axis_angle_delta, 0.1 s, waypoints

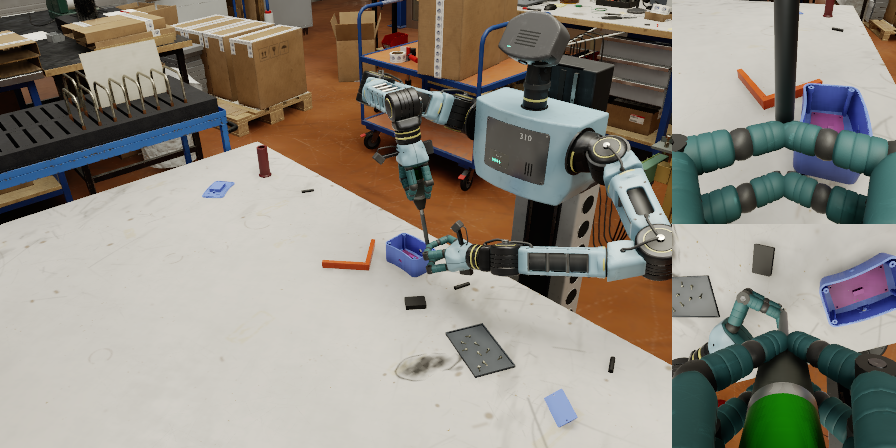R 444 -28 264, -3 21 -98, -42 -89 -18, 0, tips 20 -5 126, 19 9 128, -19 12 130, -19 -13 130. L 439 0 107, 17 -94 -29, -98 -18 0, 0, tips 19 5 109, 19 -5 109, -19 -5 109, -19 5 109. Base. Camera 1330 863 929, -50 -70 -51, -79 61 -6

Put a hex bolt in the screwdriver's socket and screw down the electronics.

right position: 0.1 -0.2 0.1; rotation: -0.02 0.24 -0.97 14.2; thumb: -0.2 1.4 -0.9; index: 0.0 -3.1 -2.2; middle: 0.0 -3.2 -2.2; ring: 0.0 3.4 -2.3
left position: 0.0 -0.1 -0.1; rotation: 0.93 0.11 0.36 0.2; thumb: 0.0 -0.5 -0.4; index: 0.0 0.8 -0.6; middle: 0.0 0.9 -0.7; ring: 0.0 -0.9 -0.7
base: 0.0 0.0 0.0
